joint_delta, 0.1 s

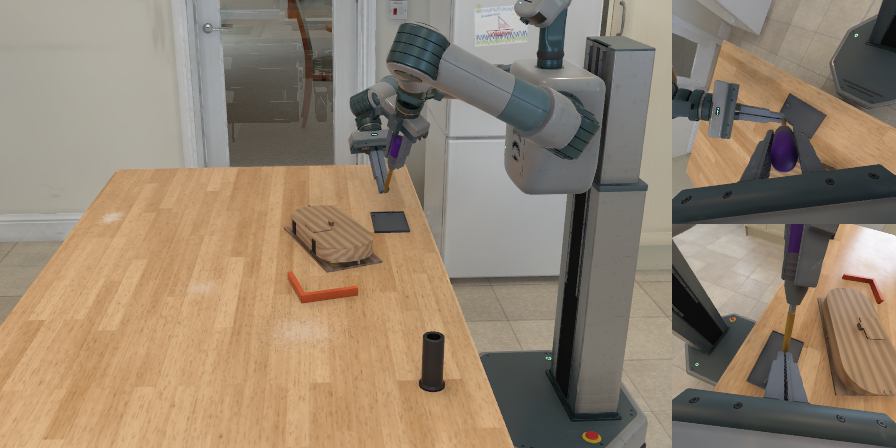R joints 77 59 -82 125 -71 61 -46, 445 -139 854, -16 61 -77, 97 25 0, 2. L joints 121 23 -108 134 -92 42 -28, 424 -64 962, 13 -48 -87, -57 68 -46, 34. Torso joints 594. Base. Camera 646 1947 1562, -3 -93 -36, -100 4 -1

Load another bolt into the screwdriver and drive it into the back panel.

R500500500500500500499501 L502502501501499501501490 B500500500
